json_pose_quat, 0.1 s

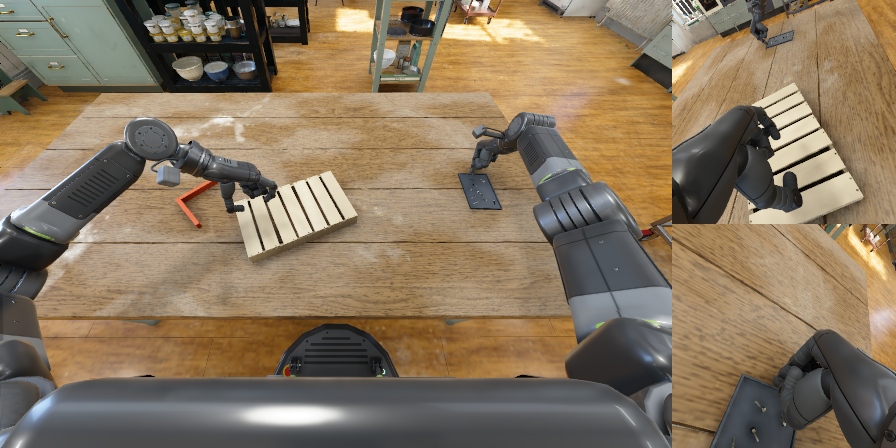R 665 -467 774, -15 2 -99, 98 -15 -15, 0, tips 21 44 81, 18 47 124, 6 43 74, -10 40 66, -22 39 59. L 423 191 889, -20 -12 -97, -43 90 -2, 29, tips 17 -16 107, 16 -78 108, 6 -44 74, -10 -40 66, -21 -39 60. Base. Head 0 53. Camera 106 0 1321, 53 0 -85, 0 -100 0
{"right": {"position": [0.665, -0.467, 0.774], "rotation": [0.056, -0.758, -0.648, 0.050], "gripper": 0.000, "thumb": [0.021, 0.044, 0.081], "index": [0.018, 0.047, 0.124], "middle": [0.006, 0.043, 0.074], "ring": [-0.010, 0.040, 0.066], "little": [-0.022, 0.039, 0.059]}, "left": {"position": [0.423, 0.191, 0.889], "rotation": [0.114, 0.216, -0.969, 0.037], "gripper": 0.029, "thumb": [0.017, -0.016, 0.107], "index": [0.016, -0.078, 0.108], "middle": [0.006, -0.044, 0.074], "ring": [-0.010, -0.040, 0.066], "little": [-0.021, -0.039, 0.060]}, "base": [0.000, 0.000, 0.000], "head": [0.001, 0.931]}

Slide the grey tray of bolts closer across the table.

{"right": {"position": [0.665, -0.467, 0.771], "thumb": [0.021, 0.045, 0.081], "index": [0.018, 0.048, 0.125], "little": [-0.021, 0.039, 0.059]}, "left": {"position": [0.423, 0.192, 0.889], "thumb": [0.016, -0.016, 0.107], "middle": [0.006, -0.043, 0.074], "little": [-0.021, -0.039, 0.059]}}
